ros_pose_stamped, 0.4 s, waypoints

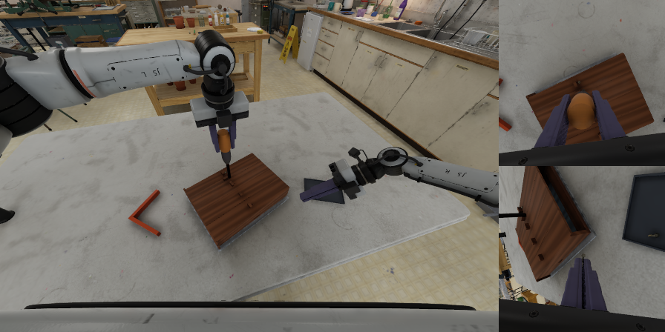R 431 -188 78, -3 75 -67, -21 -66 -72, 2. L 528 78 223, 16 6 -99, 35 -94 0, 37. Base. Head 0 50. Camera 146 0 579, 64 0 -76, 0 -100 0
right_pose: {position: {x: 0.4306, y: -0.1875, z: 0.0776}, orientation: {x: -0.908, y: 0.089, z: 0.058, w: 0.405}}
right_gripper: {position: 0.0019}
left_pose: {position: {x: 0.5284, y: 0.0782, z: 0.2235}, orientation: {x: -0.981, y: -0.175, z: -0.083, w: 0.016}}
left_gripper: {position: 0.0367}
base: {forward: 0.0000, left: 0.0000, turn_left: 0.000}
head: {pan: 0.002, tilt: 0.872}

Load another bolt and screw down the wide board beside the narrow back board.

right_pose: {position: {x: 0.4105, y: -0.1576, z: 0.0876}, orientation: {x: -0.858, y: -0.142, z: -0.051, w: 0.491}}
right_gripper: {position: 0.0000}
left_pose: {position: {x: 0.5300, y: 0.0783, z: 0.2172}, orientation: {x: -0.981, y: -0.174, z: -0.080, w: 0.014}}
left_gripper: {position: 0.0267}
base: {forward: -0.0001, left: 0.0001, turn_left: 0.000}
head: {pan: 0.005, tilt: 0.873}
